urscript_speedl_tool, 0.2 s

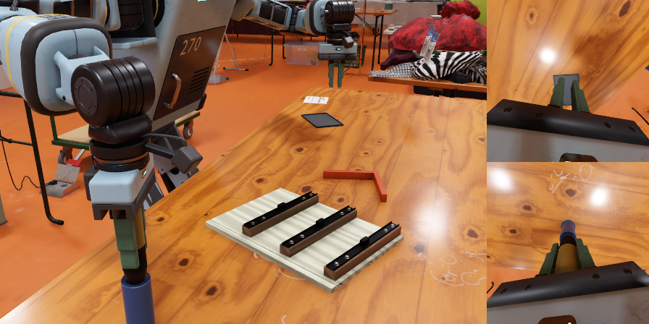R -146 327 523, 1 100 0, -4 0 -100, 32. L 278 315 1441, 0 100 0, -100 0 6, 14. Base. Camera 471, -1 37 93, 100 2 0

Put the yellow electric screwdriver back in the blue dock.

speedl(in_tool([-0.002, -0.003, 0.013, 0.00, 0.00, 0.00]), a=5) # right
rq_move(255) # right
speedl(in_tool([0.000, 0.000, 0.000, 0.00, 0.00, 0.00]), a=5) # left
rq_move(222) # left
set_base([0.000, 0.000, 0.00])
